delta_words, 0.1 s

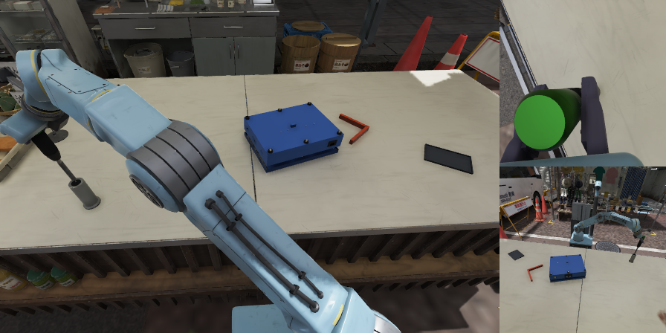R -488 338 447, -67 73 15, 20 -1 98, 30. Base. Camera 607, 0 72 70, 100 0 0

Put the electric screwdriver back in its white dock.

R up 1 tipaway 0 close 30 B500500500
